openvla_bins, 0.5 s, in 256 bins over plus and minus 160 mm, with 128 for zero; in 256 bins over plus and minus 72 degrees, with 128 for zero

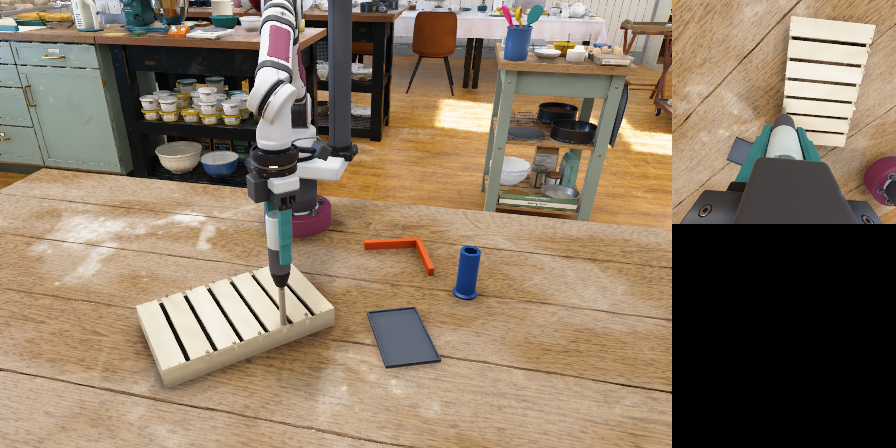R -90 42 825, -1 88 47, -51 -41 76, 35. Camera 1376, 0 -88 -47

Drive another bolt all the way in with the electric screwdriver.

128 129 129 128 128 128 3
